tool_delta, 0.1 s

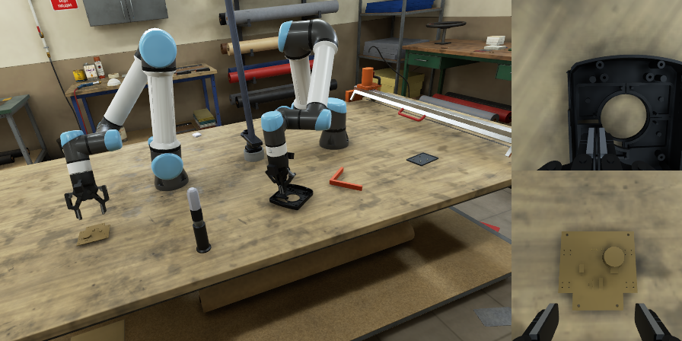R -659 618 1005, 12 93 -36, -95 0 -32, 73. L 45 638 1111, 8 100 2, 81 -6 -59, 2. Camera 684, -4 45 89, 100 9 0

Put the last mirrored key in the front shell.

L500499508500500500498
